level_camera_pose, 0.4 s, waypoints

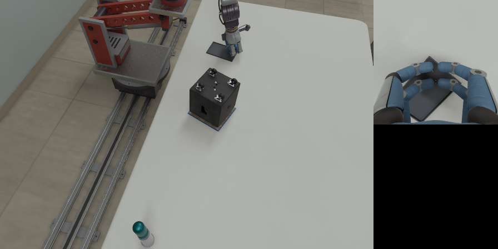R 247 985 1093, 22 97 6, 27 0 -96, 7, tips 19 -12 131, 18 11 130, -18 11 130, -18 -11 130. Base. Camera 1001, 0 84 54, 100 0 0
R562746523522597506527500404007t500500500i500500500m500500500r500500500 B500500500

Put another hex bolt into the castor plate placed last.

R562748523522597506527500404007 B500499500
